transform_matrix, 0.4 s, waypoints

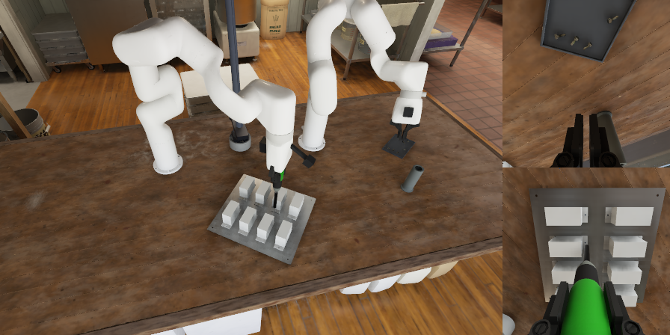R 410 47 980, 2 4 -100, 79 -61 -1, 34. L 228 645 888, 37 -8 -92, 55 82 15, 6. Camera 989 -172 1624, -68 16 -71, 22 98 0
right matrix: 0.612 0.790 0.020 0.410 0.790 -0.612 0.040 0.047 0.044 -0.009 -0.999 0.980; gripper: 0.034
left matrix: -0.744 0.555 0.373 0.228 0.570 0.818 -0.080 0.645 -0.349 0.153 -0.924 0.888; gripper: 0.006

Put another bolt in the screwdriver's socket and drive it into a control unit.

right matrix: 0.612 0.791 0.020 0.410 0.790 -0.612 0.040 0.047 0.044 -0.009 -0.999 0.981; gripper: 0.000
left matrix: -0.941 -0.002 0.339 0.190 0.016 0.999 0.052 0.711 -0.339 0.054 -0.939 0.870; gripper: 0.008
